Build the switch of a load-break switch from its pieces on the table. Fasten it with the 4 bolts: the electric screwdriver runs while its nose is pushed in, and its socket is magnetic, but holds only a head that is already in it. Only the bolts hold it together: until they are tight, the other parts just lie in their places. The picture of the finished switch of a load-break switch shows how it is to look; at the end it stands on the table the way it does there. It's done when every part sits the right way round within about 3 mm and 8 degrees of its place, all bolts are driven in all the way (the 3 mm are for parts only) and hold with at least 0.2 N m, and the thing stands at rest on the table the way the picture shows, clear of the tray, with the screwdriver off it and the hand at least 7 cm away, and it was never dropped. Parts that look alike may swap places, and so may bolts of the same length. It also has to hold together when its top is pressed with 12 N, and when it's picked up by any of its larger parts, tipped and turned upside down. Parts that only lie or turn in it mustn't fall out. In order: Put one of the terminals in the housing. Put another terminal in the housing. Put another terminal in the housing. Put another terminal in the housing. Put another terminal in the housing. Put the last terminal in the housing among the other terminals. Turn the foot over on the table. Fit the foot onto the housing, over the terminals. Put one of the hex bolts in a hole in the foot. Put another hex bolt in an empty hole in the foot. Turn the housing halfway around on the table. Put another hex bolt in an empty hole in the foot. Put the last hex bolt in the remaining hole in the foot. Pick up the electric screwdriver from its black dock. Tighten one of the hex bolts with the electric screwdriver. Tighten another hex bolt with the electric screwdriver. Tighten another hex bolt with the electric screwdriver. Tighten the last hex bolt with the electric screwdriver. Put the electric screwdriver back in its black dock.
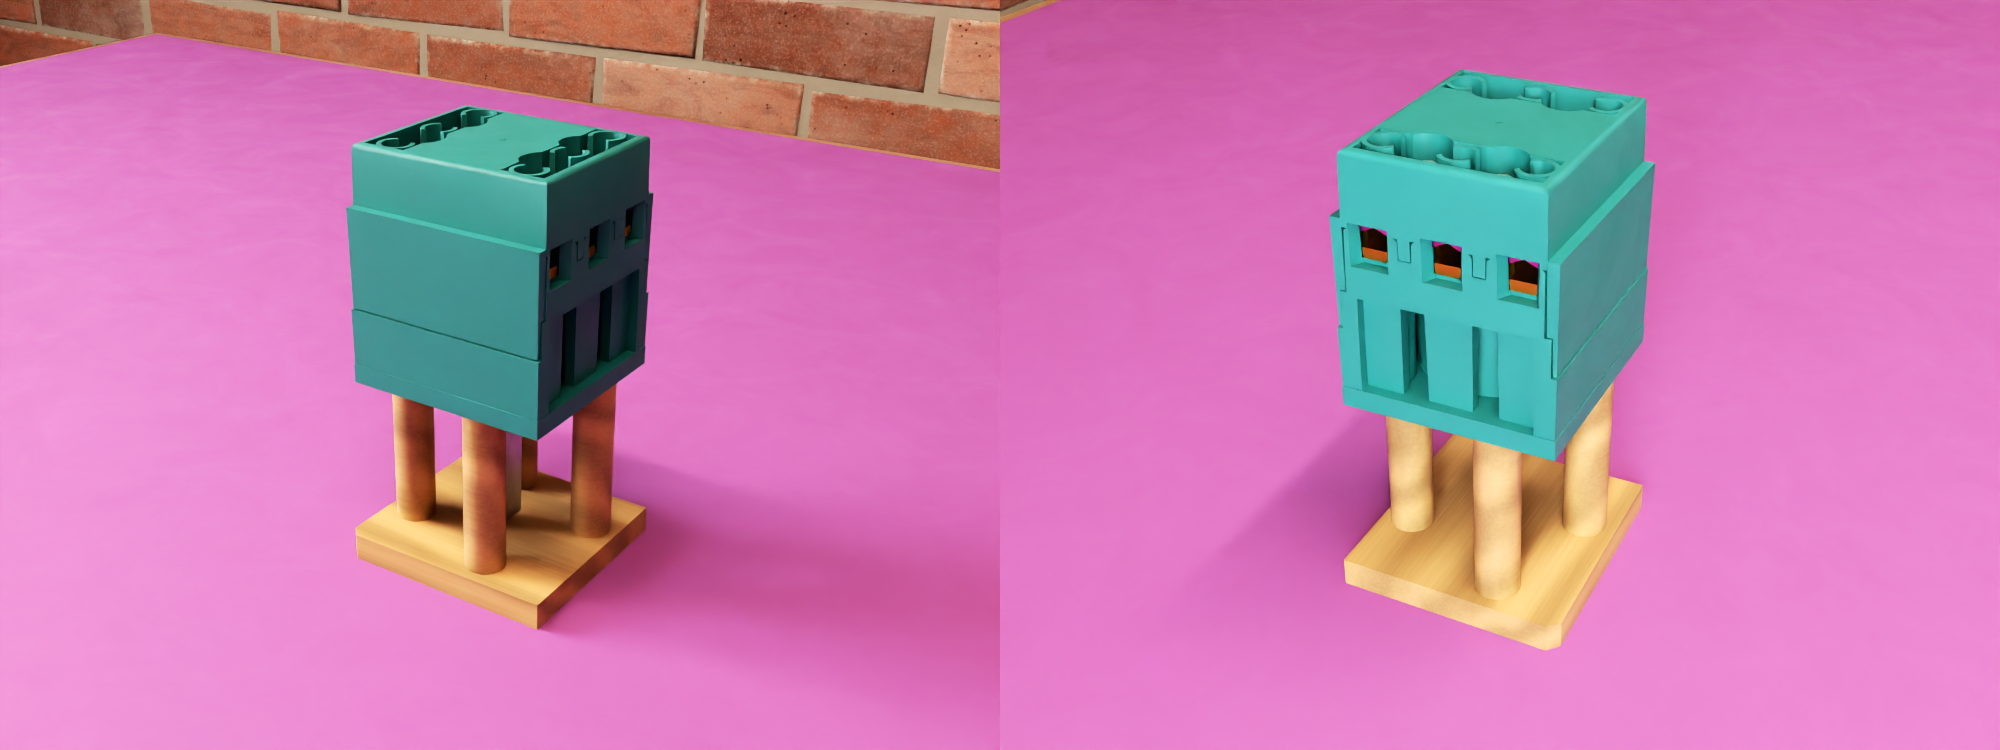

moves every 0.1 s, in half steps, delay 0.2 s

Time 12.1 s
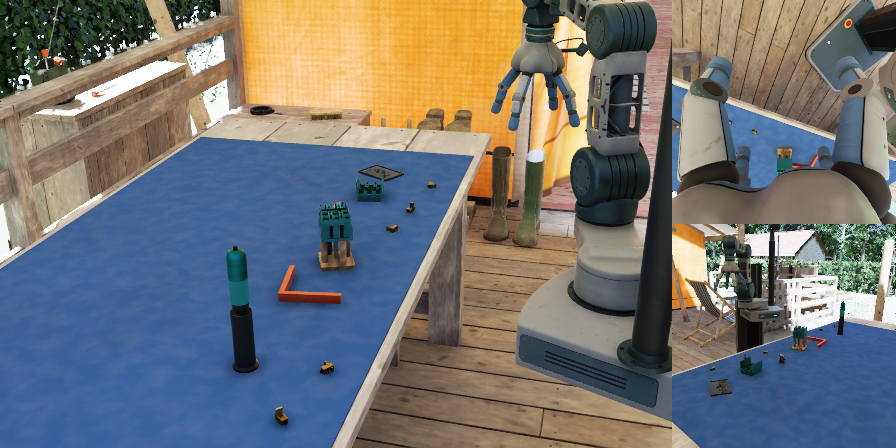C524 R605625681500600500437500423160t500407658i593500658m500593658r407500658e625569613

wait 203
R500494500
R500480500e500480500
R500464500e500462500
R500458500e502454501
R500466500e500466500
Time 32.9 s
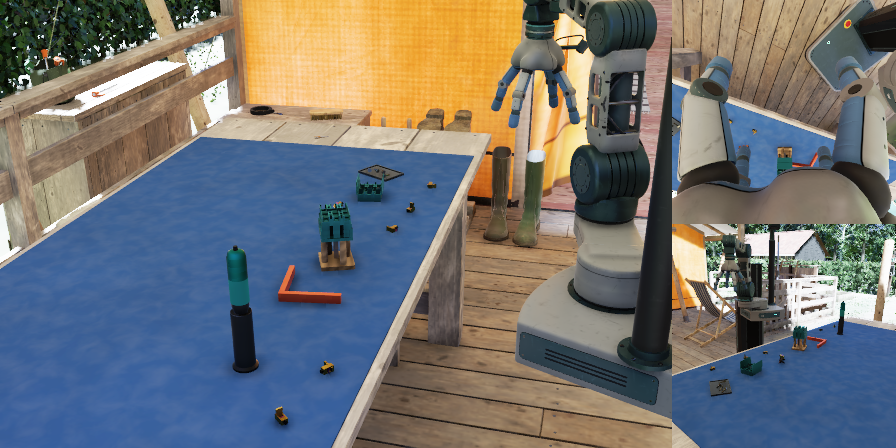C524 R605622681500600500437500423160t500407658i593500658m500593658r407500658e625568613

hold
hold
R500500500
hold
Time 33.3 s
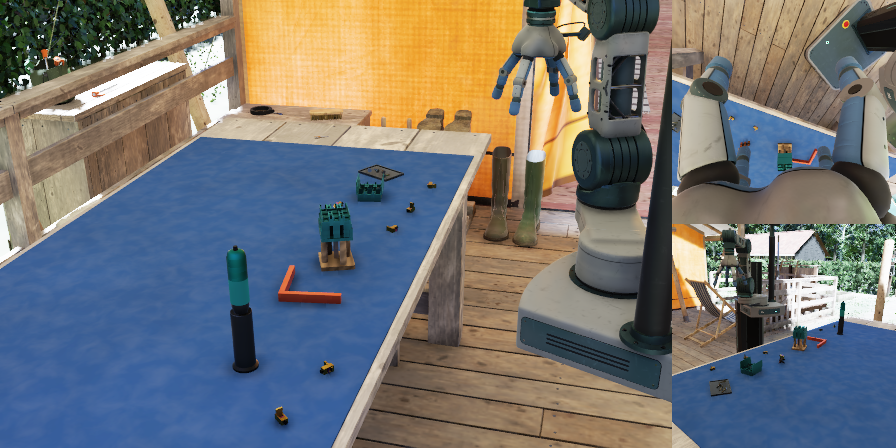C524 R605617681500600500437500423160t500407658i593500658m500593658r407500658e625560613

hold
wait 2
R498500499 B501500504
R492500497500498500500 B502500510
R482500498500496500500 B503500516
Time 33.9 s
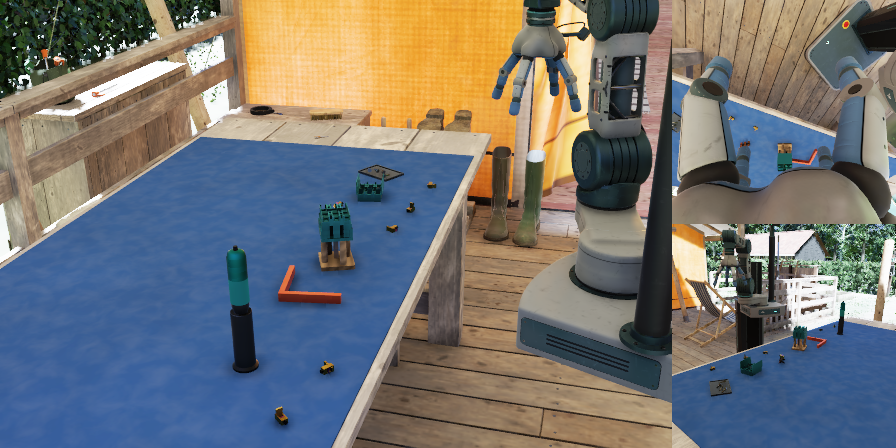C524 R605617681500600500437500423160t500407658i593500658m500593658r407500658e625561613

R476498496500494500500 B504500522
R476498493500494500500 B506500528
R476500493500494500500 B507500534
R476502493500494500500 B508500539
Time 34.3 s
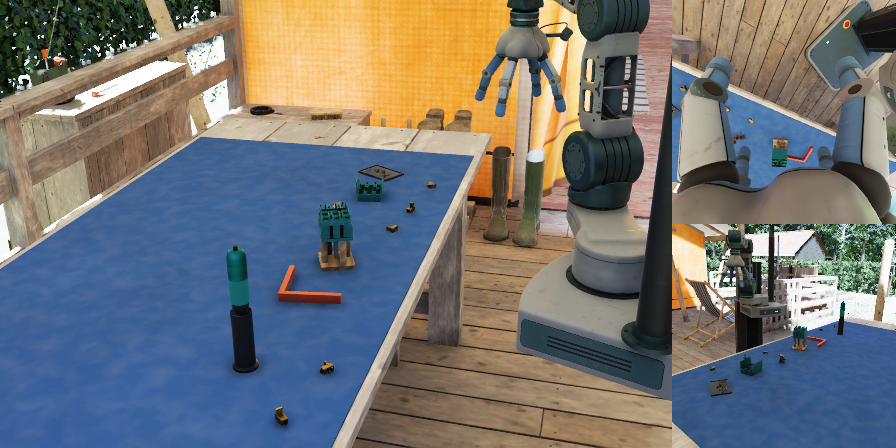C524 R594617679500600500443500418160t500407658i593500658m500593658r407500658e620561613

R478500493 B509500544
R480500491500496500500 B510500549
R481500489500494500500 B511501554
R482500490 B512501558
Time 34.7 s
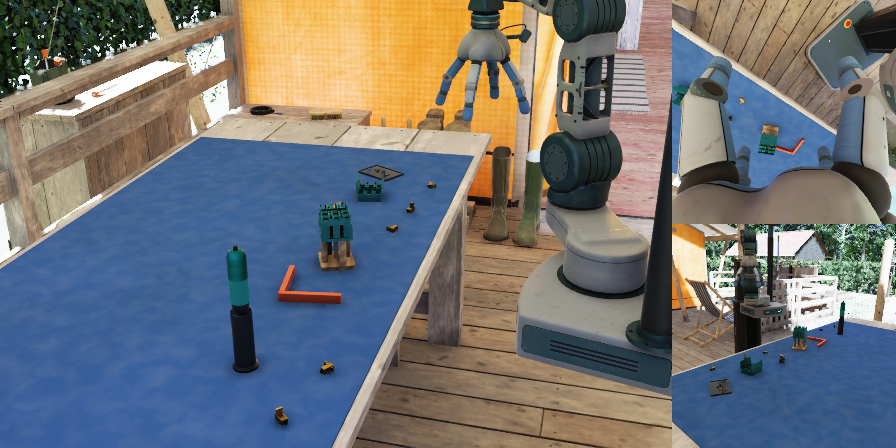C524 R573617674500600500457500410160t500407658i593500658m500593658r407500658e610561613

R482500490500496500500 B513501562
R485500490500496500500 B513501565
R485500490500496500500 B514501570
R488500489500496500500 B515501573
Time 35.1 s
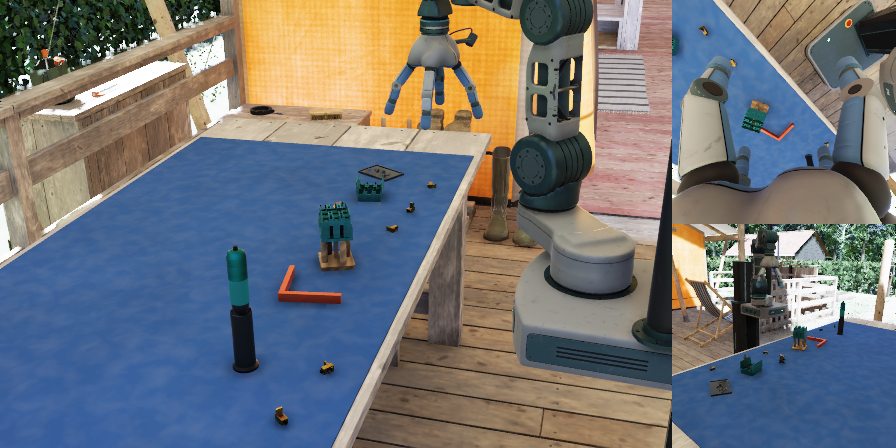C524 R545617662500600500477500403160t500407658i593500658m500593658r407500658e595561611

R488500489500496500500 B516501576
R491500489500496500500 B517501578
R494500491 B517501581
R494500491500498500500 B517501583
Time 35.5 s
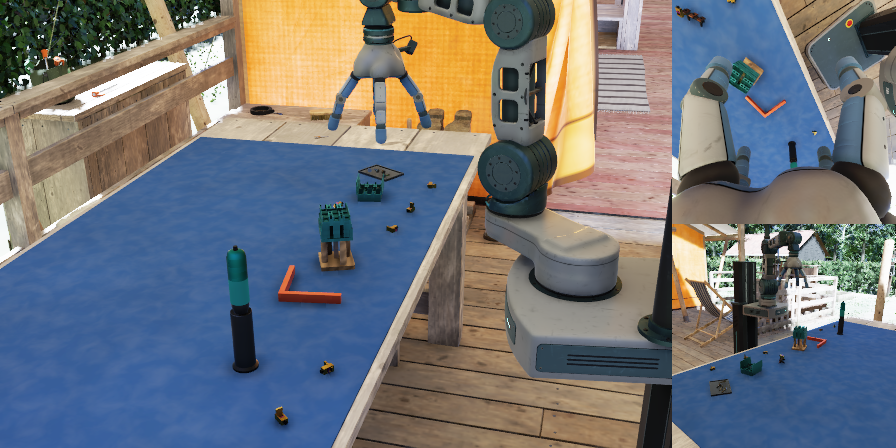C524 R516617641500600500502500400160t500407658i593500658m500593658r407500658e578561605

R494500491500498500500 B517502585
R496500492500498500500 B517502586
R497500493 B518502586
B518502584
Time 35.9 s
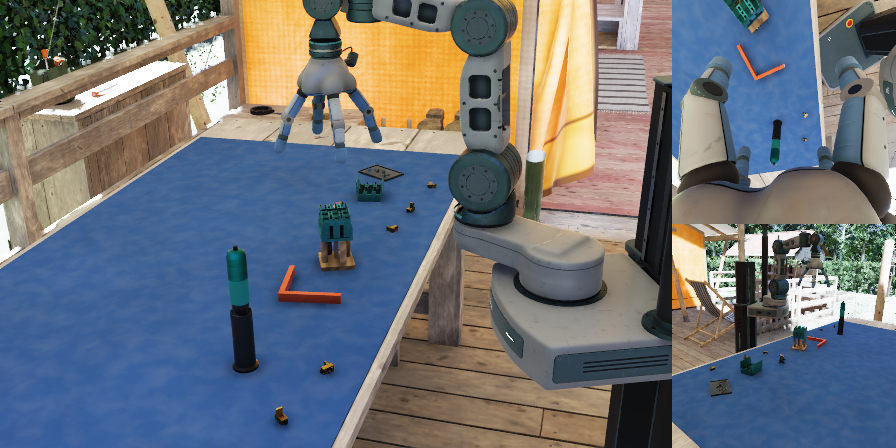C524 R492617612500600500529500404160t500407658i593500658m500593658r407500658e562561594

R500500500 B517502584
B517502584
B517502583
R501500503 B517502581
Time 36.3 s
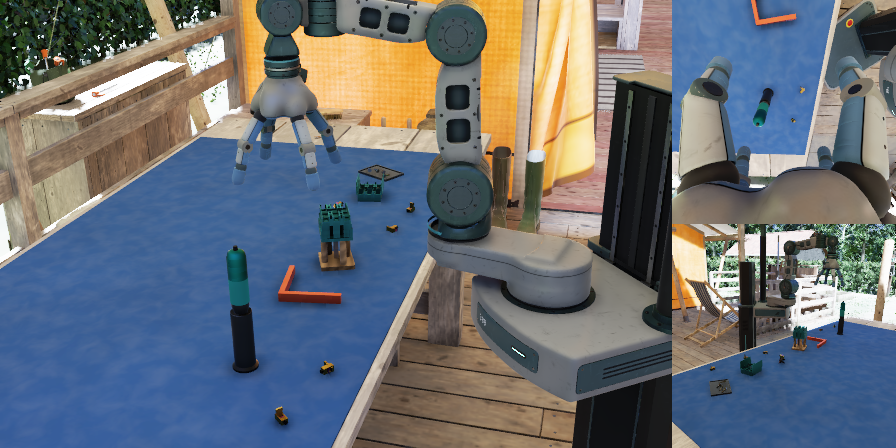C524 R476617578500600500553500415160t500407658i593500658m500593658r407500658e548561579

R501498506 B517502579
R502498508500502500500 B516502576
R499500509 B515502573
R499500512500504500500e499498512 B514502571
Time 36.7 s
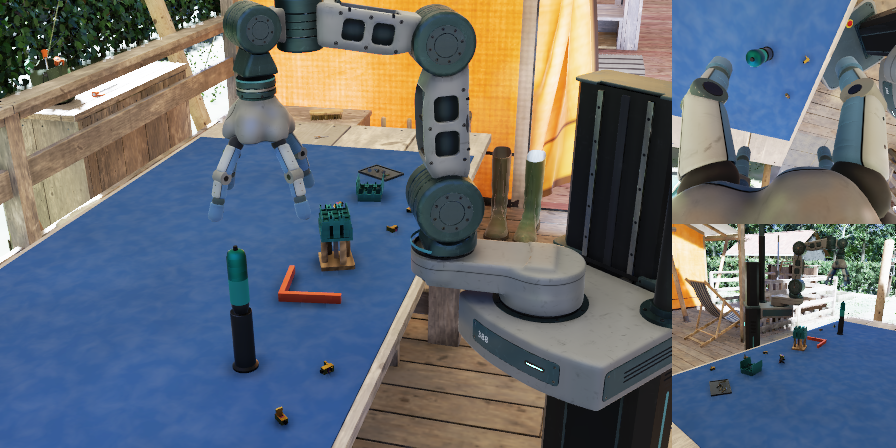C524 R469617544500600500572500431160t500407658i593500658m500593658r407500658e539561562

R498500511 B514502568
R498500513 B513501564
R497500512500502500500 B512501559
R496500517500504500500 B511501555
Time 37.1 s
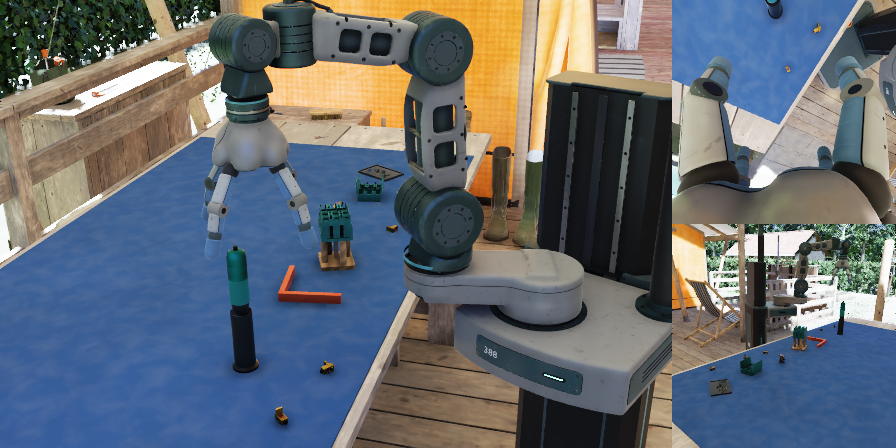C524 R470617515500600500584500446160t500407658i593500658m500593658r407500658e535560547

R494500516500506500500 B510501552
R494500516 B509501547
R493498517499504502500 B509501542
R492498519499504502500 B508501536
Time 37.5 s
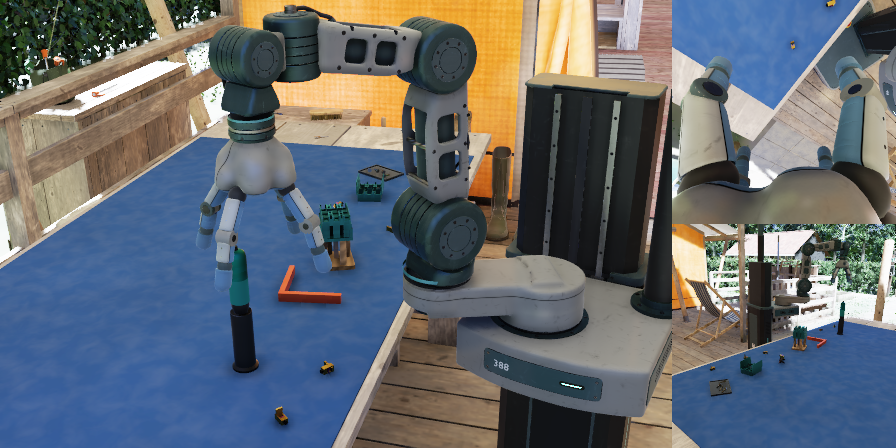C524 R474617495500600500591500458160t500407658i593500658m500593658r407500658e534560534

R489500519500506500500 B506501530
R490500522500506500500 B504501524
R490500522500506500500 B503501520
R489500519500504500500 B503501514
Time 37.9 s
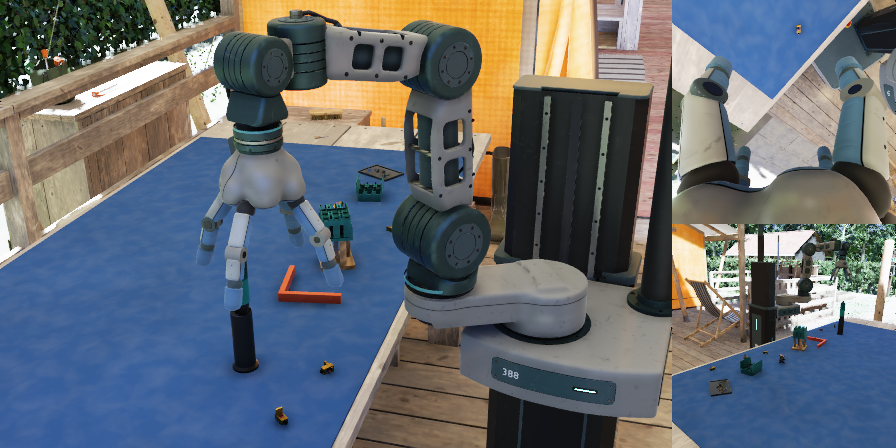C524 R477617485500600500593500464160t500407658i593500658m500593658r407500658e534560527

R490500518500504500500 B502501508
R489498519500506500500
R490498522500506500500
R493500514
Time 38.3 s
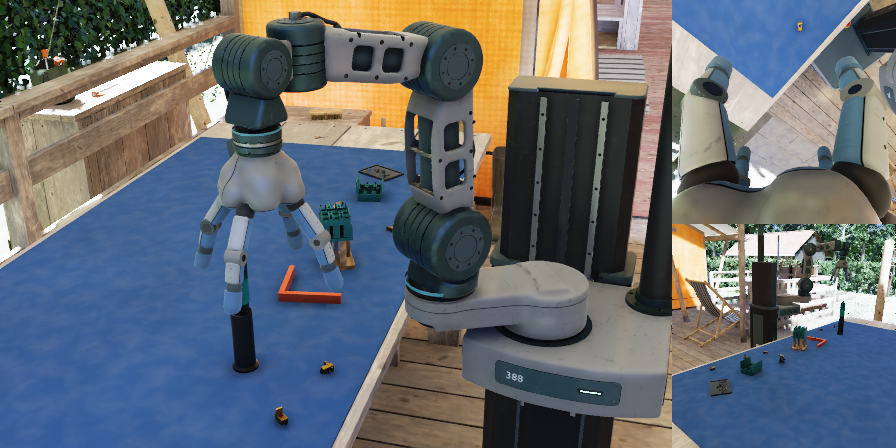C524 R476617484500600500593500464160t500407658i593500658m500593658r407500658e534560525

R496500507
hold
hold
hold
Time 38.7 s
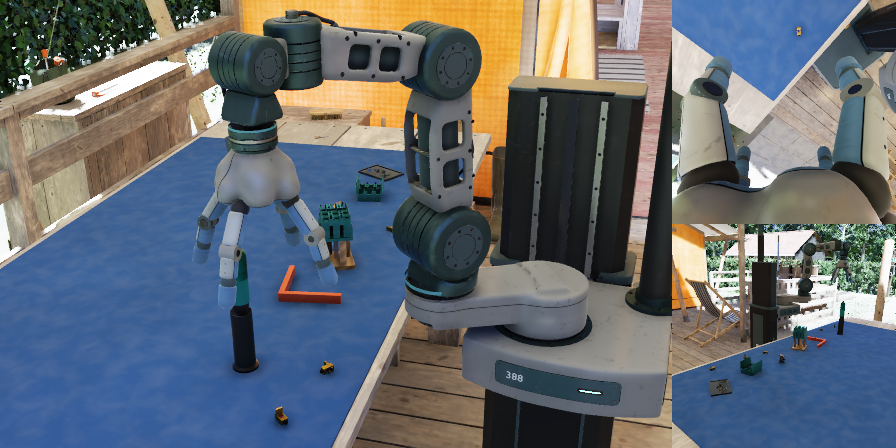C524 R475617487500600500593500462160t500407658i593500658m500593658r407500658e534560526

hold
R500500500500502500500
hold
R500500500500500500500 B500500500
hold
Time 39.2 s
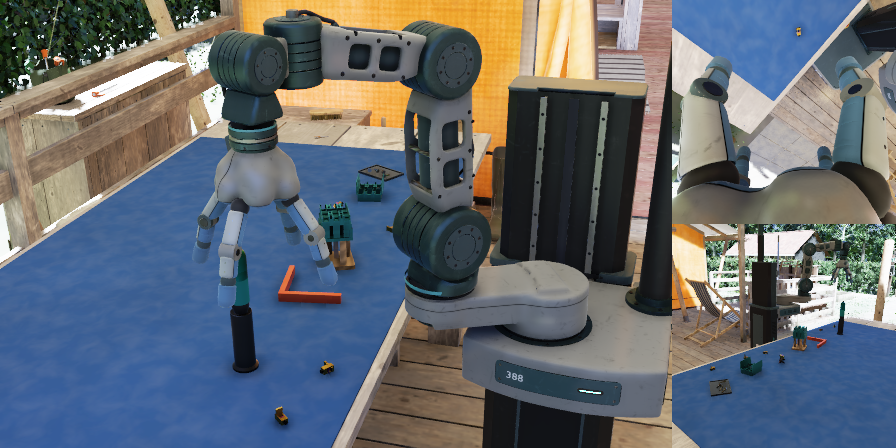C524 R475617487500600500592500461160t500407658i593500658m500593658r407500658e534560526

hold
R500504500t500509500i491500500m500491500r509500500
R500516507500502500500t500512500i488500500m500488500r512500500e498500525
R500528514500506500500t500511500i489500500m500489500r511500500
R503546528500508500500t500511499i490500499m500490499r510500499
R504566537500512500500t500511500i489500500m500489500r511500500
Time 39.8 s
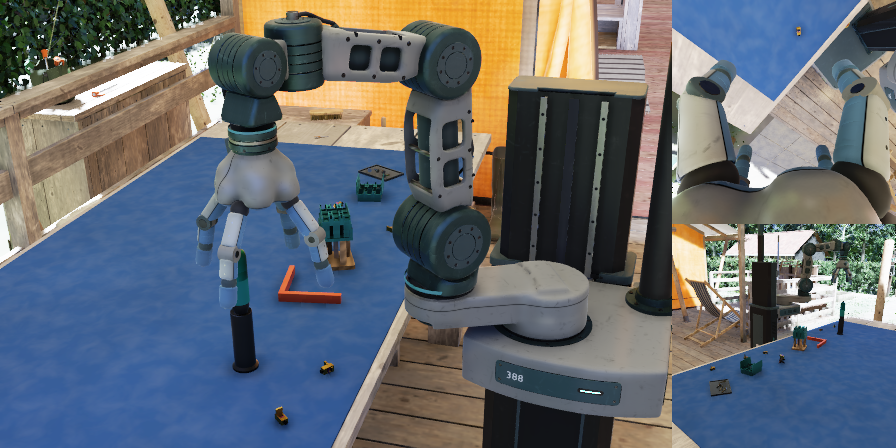C524 R475618487500600500592500461152t500415658i586500658m500586658r414500658e534560527

R503584546500514500500t500511500i489500500m500489500r511500500e509500533
R500592550500516500500t500512500i489500500m500489500r511500500
R500596550500516500500t500511500i489500500m500489500r511500500
R502594547501516503500t500511500i489500500m500489500r511500500
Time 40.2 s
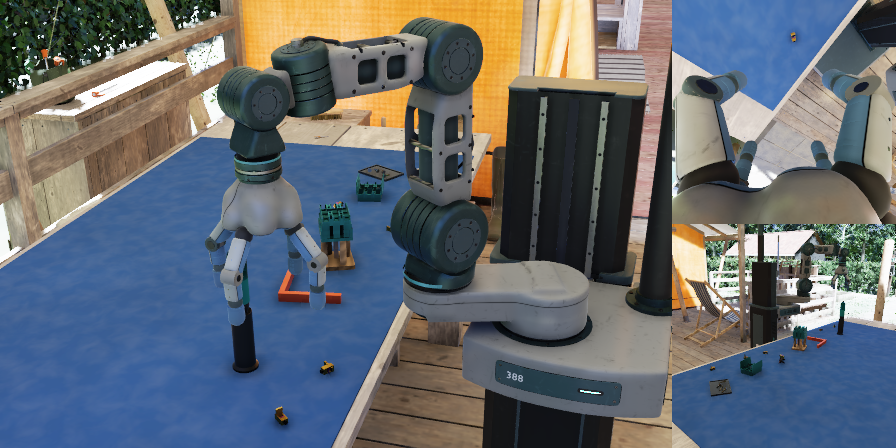C524 R475631494500600500589500454126t500428658i573500658m500573658r427500658e535560533

R502592547501516503500t500512500i489500500m500489500r511500500
R500590546500516500500t500512500i489500500m500489500r511500500
R499590545500516500500t500512500i488500500m500488500r512500500
R500588543500514500500t500512500i488500500m500488500r512500500
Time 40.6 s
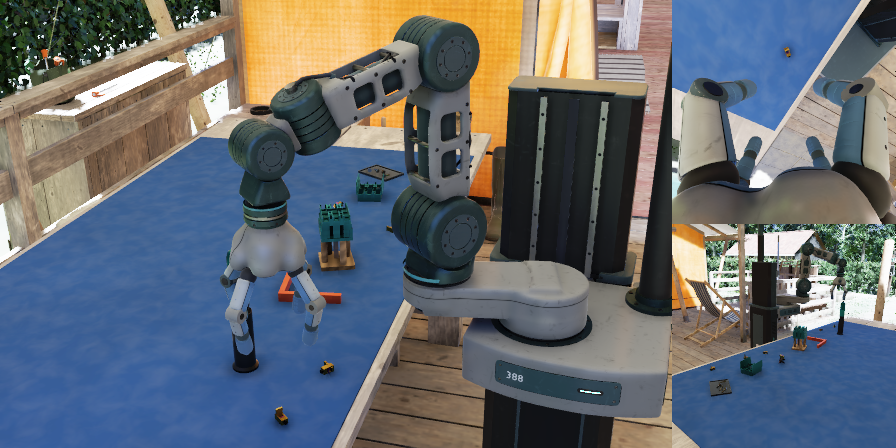C524 R475651504500600500583500444099t500443658i561500658m500561658r439500658e534560536

R500576539499512502500t500512500i488500500m500488500r512500500
R502562530499510502500t500513500i487500500m500487500r513500500
R501542520501508503500t500513500i487500500m500487500r513500500
R502528516502506501500t500513500i487500500m500487500r513500500
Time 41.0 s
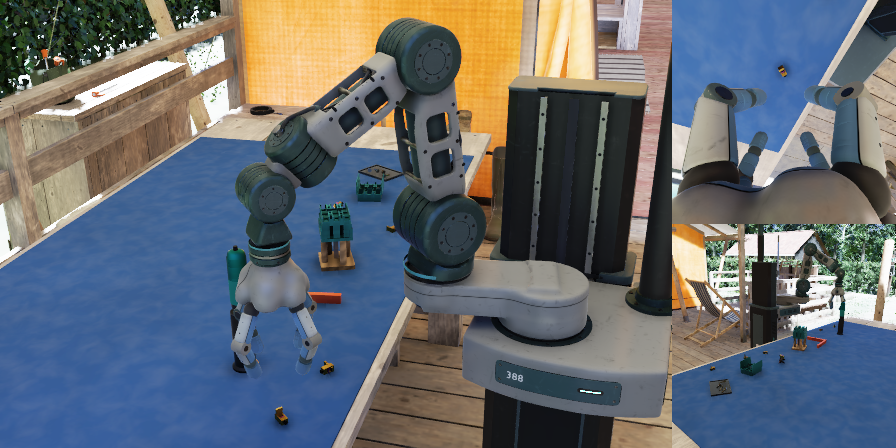C524 R475669513501600500577499436070t500458658i547500658m500547658r453500658e528561536

R501514510t500513500i487500500m500487500r513500500
Rt500513500i487500500m500487500r513500500
Rt500512499i487500499m500487499r513500499
Rt500506499i486500499m500486499r513500499
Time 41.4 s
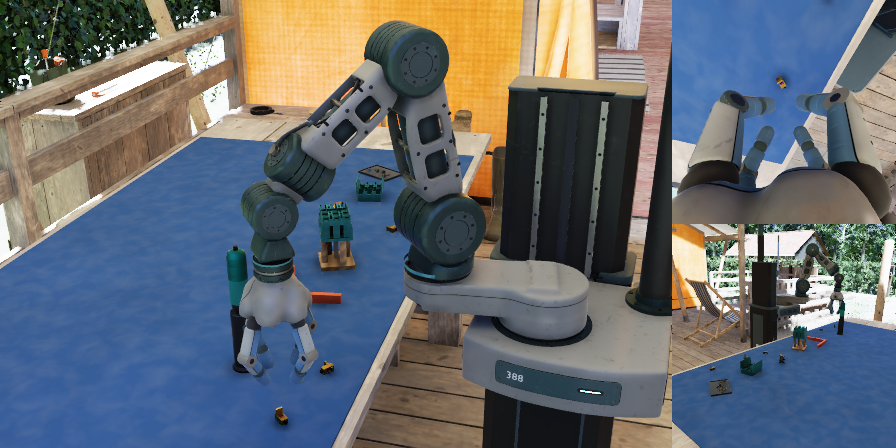C524 R475676517500600500574500433039t500474658i532500658m500532658r468500658e524562536

Rt500503499i495500498m500495498r505500498
Rt500512494i483500491m500483491r517500491
Rt500522487i471500480m500471480r529500480
Rt500526483i464500473m500465473r536500473
